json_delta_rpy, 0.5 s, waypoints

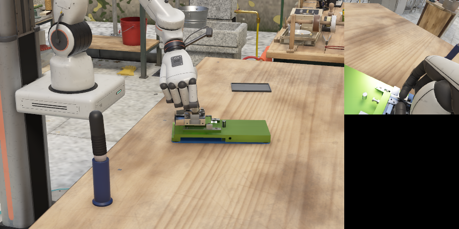R 551 -170 834, 24 7 -97, 26 -97 -1, 3, tips 24 48 155, 26 80 157, 9 64 89, -14 61 79, -31 59 72. Base. Camera 963 -1733 1415, -28 90 -34, 95 30 0

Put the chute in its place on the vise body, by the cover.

{"arm": {"position": {"x": -1.7, "y": 2.0, "z": -1.7}, "grip": 0.00, "thumb": {"thumb_x": 0.4, "thumb_y": 5.2, "thumb_z": -2.1}, "index": {"index_x": 0.9, "index_y": -6.1, "index_z": -3.4}, "middle": {"middle_x": 0.0, "middle_y": 0.1, "middle_z": 0.0}, "ring": {"ring_x": -0.2, "ring_y": 0.4, "ring_z": -0.3}, "little": {"little_x": 0.7, "little_y": 0.0, "little_z": 0.0}}}
